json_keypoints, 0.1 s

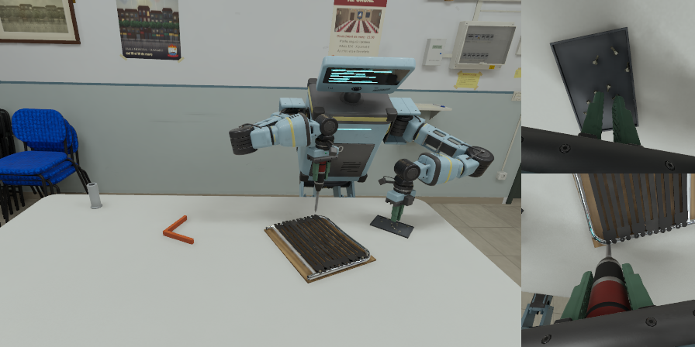R 330 -148 197, -1 -1 -100, 39 -92 0, 37. L 372 164 40, 0 0 -100, -46 89 0, 13. Base. Camera 1411 -408 654, -92 2 -38, 1 100 2
{"right": {"points": [330.2, -147.6, 316.7, 318.3, -122.1, 196.6, 340.8, -174.4, 196.8]}, "left": {"points": [371.9, 164.7, 159.9, 364.1, 178.9, 39.8, 379.2, 149.6, 39.9]}, "base": [0.0, 0.0, 0.000]}

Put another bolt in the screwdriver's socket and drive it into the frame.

{"right": {"points": [330.0, -147.4, 317.9, 320.1, -126.6, 197.9, 338.6, -169.7, 198.0]}, "left": {"points": [370.8, 163.8, 158.9, 362.8, 178.0, 38.8, 378.2, 148.8, 38.9]}, "base": [0.0, -0.2, 0.000]}
